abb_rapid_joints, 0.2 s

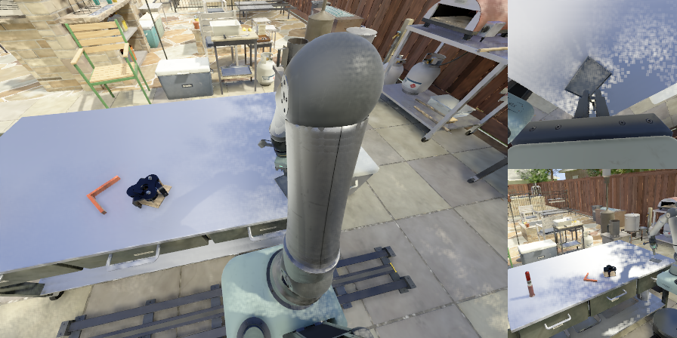R joints -13 14 -24 129 -13 41 125, 393 -104 86, -8 -23 -97, 82 -57 7, 10. Torso joints 407. Base. Head -13 52. Camera 6 133 652, 60 -14 -78, -23 -97 0
MoveAbsJ [-13.2,13.5,-23.6,128.9,-12.7,41.3,125.2], vmax, fine, tool0;
g_MoveTo 10.3;
Set_torso [407.2];
Set_base [0.0,0.0,0.0];
Set_head [-13.4,51.7];

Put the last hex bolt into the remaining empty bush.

MoveAbsJ [-14.6,14.2,-22.4,127.8,-18.9,44.2,118.3], vmax, fine, tool0;
g_MoveTo 0.3;
